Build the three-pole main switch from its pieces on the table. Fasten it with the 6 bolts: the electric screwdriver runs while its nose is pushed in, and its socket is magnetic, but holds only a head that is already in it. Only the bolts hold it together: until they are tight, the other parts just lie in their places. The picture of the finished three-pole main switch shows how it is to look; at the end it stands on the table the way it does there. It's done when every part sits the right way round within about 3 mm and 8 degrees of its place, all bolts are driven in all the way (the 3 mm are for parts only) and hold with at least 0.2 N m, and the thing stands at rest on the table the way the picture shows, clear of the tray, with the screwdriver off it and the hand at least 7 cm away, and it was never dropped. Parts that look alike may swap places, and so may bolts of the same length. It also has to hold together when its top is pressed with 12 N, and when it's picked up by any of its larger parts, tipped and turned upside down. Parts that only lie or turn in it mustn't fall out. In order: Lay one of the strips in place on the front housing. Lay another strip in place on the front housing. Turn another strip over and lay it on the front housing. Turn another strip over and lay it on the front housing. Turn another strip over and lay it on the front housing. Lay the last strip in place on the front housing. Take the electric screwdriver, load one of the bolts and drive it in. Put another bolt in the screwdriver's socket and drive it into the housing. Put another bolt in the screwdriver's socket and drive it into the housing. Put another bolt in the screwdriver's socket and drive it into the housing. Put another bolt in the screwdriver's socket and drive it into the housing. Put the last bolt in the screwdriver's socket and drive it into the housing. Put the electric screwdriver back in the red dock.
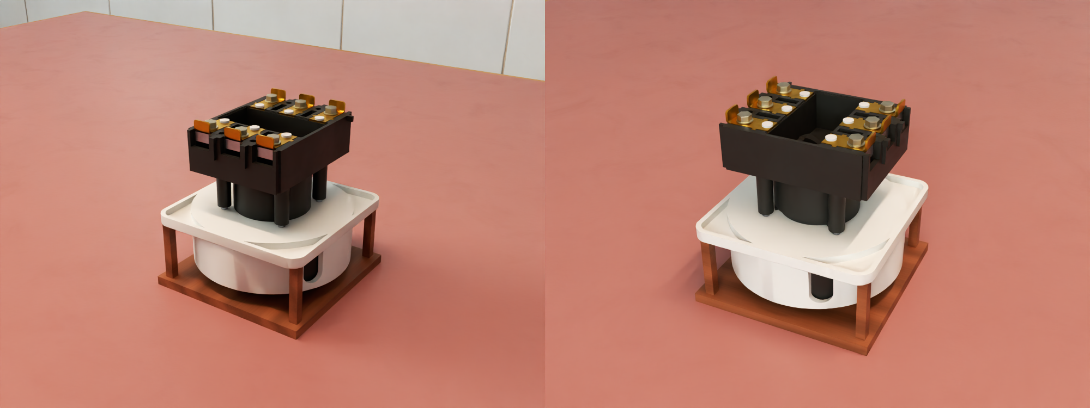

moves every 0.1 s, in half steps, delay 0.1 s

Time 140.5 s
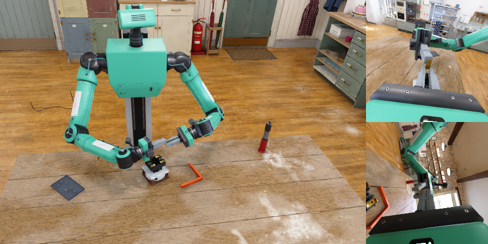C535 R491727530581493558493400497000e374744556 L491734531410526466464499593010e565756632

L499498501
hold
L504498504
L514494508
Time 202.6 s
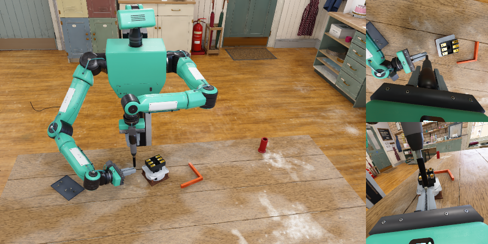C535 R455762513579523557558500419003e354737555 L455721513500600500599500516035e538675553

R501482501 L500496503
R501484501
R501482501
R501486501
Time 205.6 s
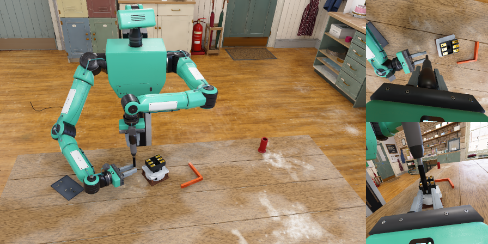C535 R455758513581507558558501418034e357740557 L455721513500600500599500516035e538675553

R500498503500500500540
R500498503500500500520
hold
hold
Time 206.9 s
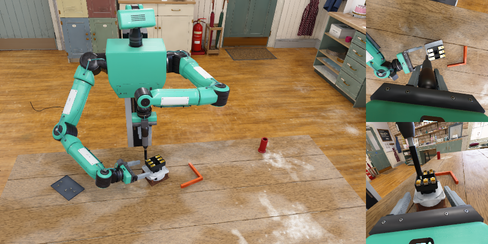C535 R467766522579523556558500418090e359742558 L469719527501600499599499516035e555675560

R545506534 L553498552
R540504531 L541500544
R530504527 L524506530
R520500520 L510512516
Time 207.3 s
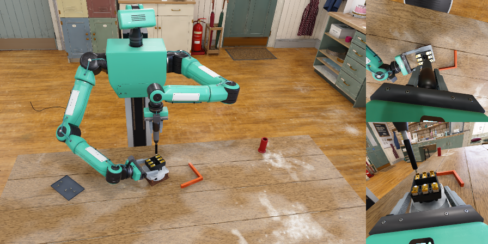C535 R477769529579526556558500419090e363744558 L480720538501600500599499516035e567676568

R510500510 L501508507
hold
hold
R497498503500500500460
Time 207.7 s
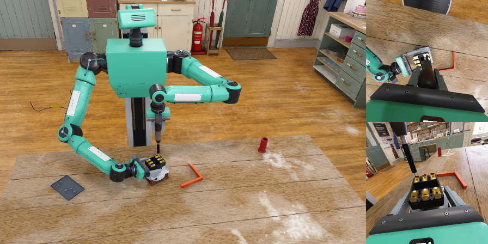C535 R480769531579526556558500418090e364745559 L482722540501600500599499516035e569677569

R497498503500500500460
R499498501500500500460
R500498503500500500490
R500498503499500499490
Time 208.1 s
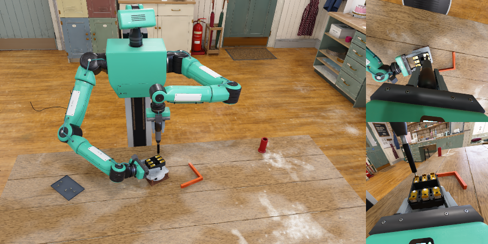C535 R480769531579526556558500418066e364745559 L482722540501600500599499516035e569677570

R500498503499500499490
hold
hold
hold
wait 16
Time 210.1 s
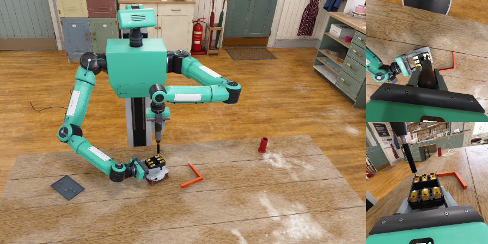C535 R480769531579526556558500418066e364745559 L482722540501600500599499516035e569677569

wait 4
L500498503
L500500503
L499502501
L499502501
L499502501
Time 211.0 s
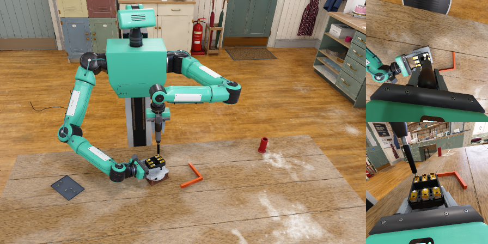C535 R480769531579526556558500418066e364745559 L482723540501600500599499516035e569678570

L500502503
L499502504
L497502503
L499502501
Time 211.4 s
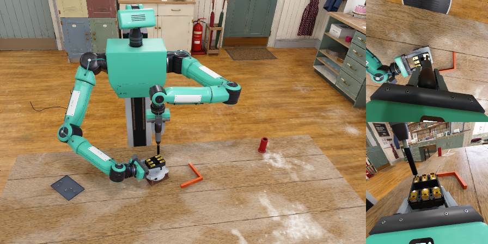C535 R480769531579526556558500418066e364745559 L482724540501600500599499516035e569678570

L499502501
L500502503
hold
hold
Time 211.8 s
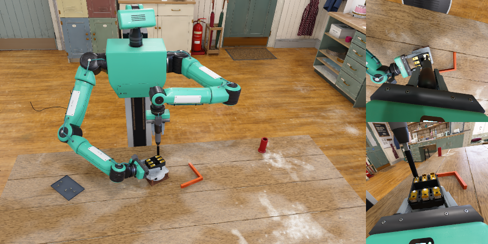C535 R480769531579526556558500418066e364745559 L482725539501600500599499516035e569679570

hold
hold
Le496530499
L499498501
L497504503
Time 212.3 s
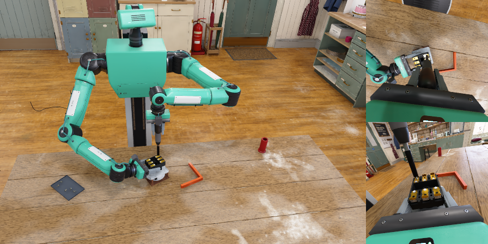C535 R480769531579526556558500418066e364745559 L482725540501600500599499516035e568681570

L497506503
L499508504
L499508501
hold
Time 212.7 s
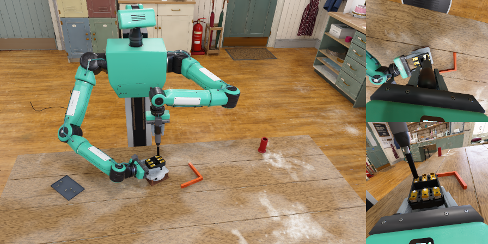C535 R480769531579526556558500418066e364745559 L482726540501600500599499516035e568683569

hold
L500504503
L500506503
hold
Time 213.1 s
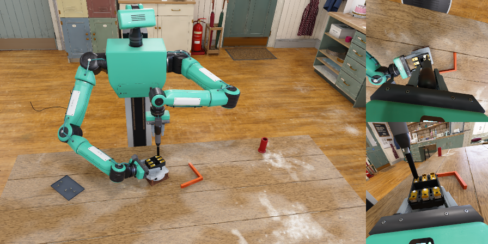C535 R480769531579526556558500418066e364745559 L482727540501600500599499516035e568683569

hold
hold
L499506501
hold
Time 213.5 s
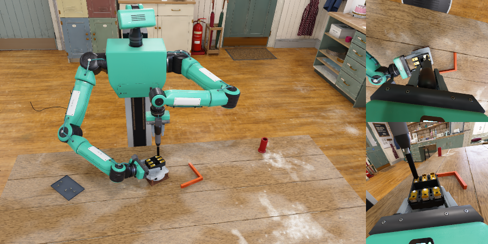C535 R480769531579526556558500418066e364745559 L482727540501600500599499516035e568684569

hold
hold
L499506504
hold
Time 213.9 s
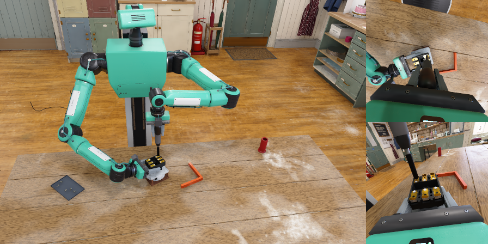C535 R480769531579526556558500418066e364745559 L482727540501600500599499516035e568684569

hold
L499506501
hold
hold
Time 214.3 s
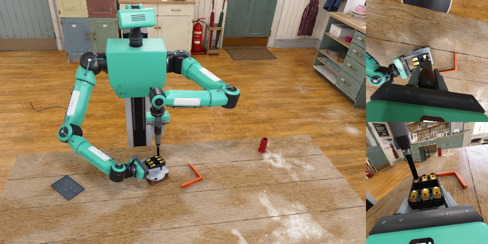C535 R480769531579526556558500418066e364745559 L482727540501600500599499516035e568684569

hold
hold
L499506501
hold
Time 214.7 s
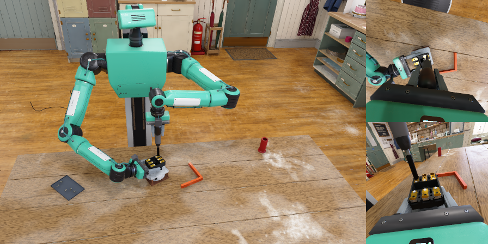C535 R480769531579526556558500418066e364745559 L482728540501600500599499516035e568684569

hold
L499506504
hold
hold
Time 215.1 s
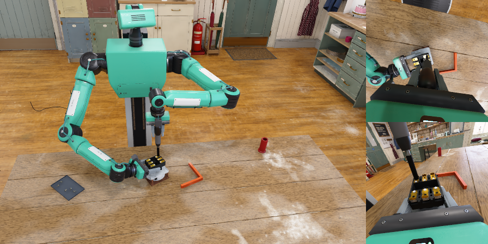C535 R480769531579526556558500418066e364745559 L482728540501600500599499517034e568684569

L499506501
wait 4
L499508501
hold
L499506501
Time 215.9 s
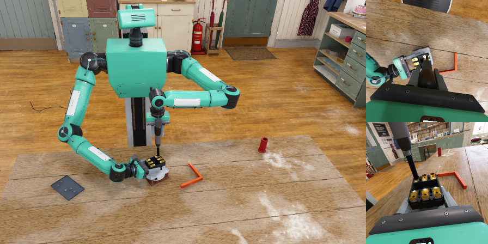C535 R480769531579526556558500418066e364745559 L482728540501600500599499516034e568684570

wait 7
Le494548503
hold
hold
hold
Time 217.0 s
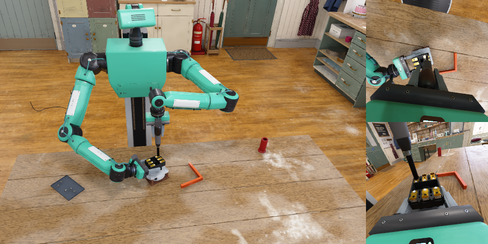C535 R480769531579526556558500418066e364745559 L482728540501600500599499516034e567690570

hold
hold
hold
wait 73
L497500503e503494500
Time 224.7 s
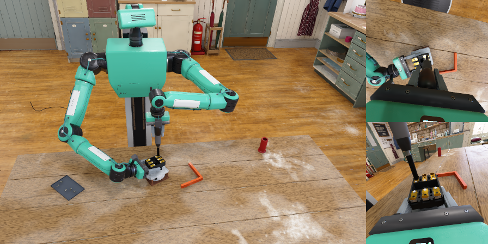C535 R480769531579526556558500418066e364745559 L482728540501600500599499516034e567690570

L499492504e504480499
L499484504e506474500
L500478503e504472501
Re504494496 L499464501
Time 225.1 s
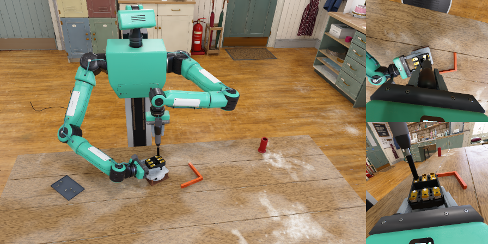C535 R480769531579526556558500418066e364745559 L482727540501600500599499516034e568686569

L499460501e499476496
R499498501 L497464503
R499498501500500500524 L499468501
L499484504
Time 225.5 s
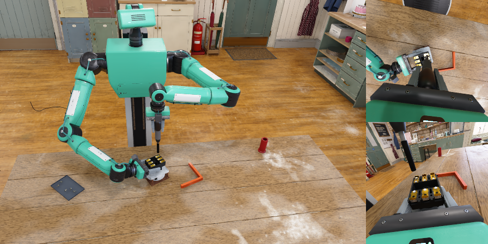C535 R480769531579526556558500418066e364744558 L481720540501600500599499516034e568681569

hold
R499498501499500499500
hold
L500496503
R499498501
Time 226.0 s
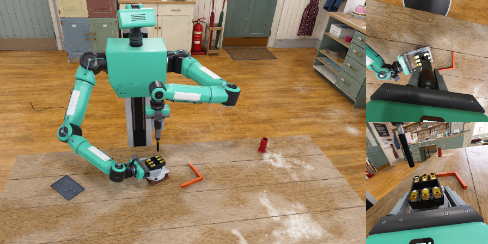C535 R480769531579526556558500419090e364744558 L481718540501600500599499516034e567680569

R489494494
R473488485
R456482473
R445478465
